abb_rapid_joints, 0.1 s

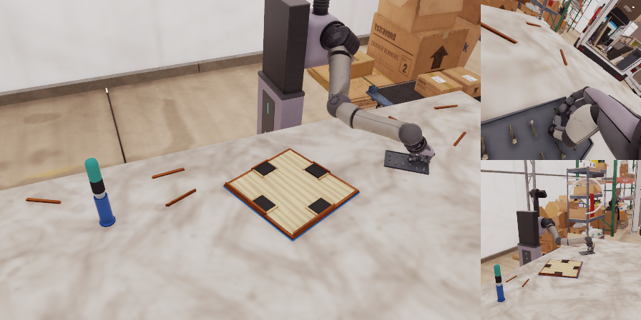R joints 137 138 82 69 -93 -90 -52, 135 -611 0, 5 24 -97, 99 -16 1, 3, tips 15 28 90, 15 51 91, 6 36 62, -8 34 55. Torso joints 663. Base. Camera -863 -1484 914, 28 74 -61, 93 -36 0
MoveAbsJ [137.2,137.7,81.5,69.1,-92.7,-89.9,-52.1], vmax, fine, tool0;
g_MoveTo 3.0;
Set_thumb [14.7,28.1,90.1];
Set_index [14.9,51.3,91.5];
Set_middle [5.6,36.1,62.3];
Set_ring [-8.5,33.8,55.3];
Set_torso [663.2];
Set_base [0.0,0.0,0.0];

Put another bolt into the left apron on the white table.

MoveAbsJ [136.9,137.6,81.1,69.3,-93.2,-89.8,-51.2], vmax, fine, tool0;
g_MoveTo 0.0;
Set_thumb [15.6,34.6,87.2];
Set_index [15.9,45.7,88.5];
Set_middle [5.6,36.1,59.8];
Set_ring [-8.5,33.8,52.3];
Set_base [-0.2,0.0,0.0];
